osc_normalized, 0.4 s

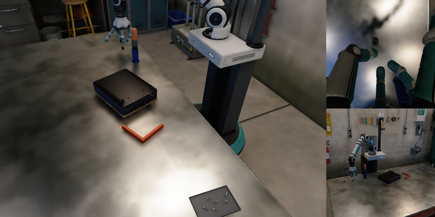R 458 -439 77, -1 5 -100, -29 96 5, 28, tips 0 -22 147, 112 -36 130, 13 18 146, -13 18 147, -111 -36 131. Base. Camera 875 1030 773, -34 -68 -65, -91 42 2

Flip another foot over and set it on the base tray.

[0.028, -0.027, -0.135, 0.346, 0.051, -0.318, 0.64, 0.000, 0.000, 0.000, 0.000, 0.000, 0.000, 0.000, 0.000, 0.000, 0.000, 0.000, 0.000, 0.000, 0.000, 0.000, 0.000, 0.000, 0.000]
